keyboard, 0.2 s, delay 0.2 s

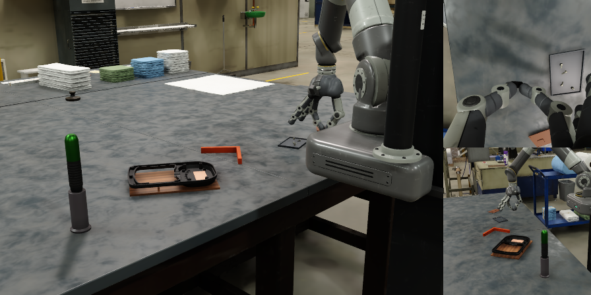R 344 455 1692, 2 100 -1, -75 3 66, 3, tips 0 -13 176, 30 116 164, 0 14 178, -30 116 164. Base. Camera 542, 0 30 95, 100 1 0

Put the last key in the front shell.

> a35 f2 s25 q13 x3
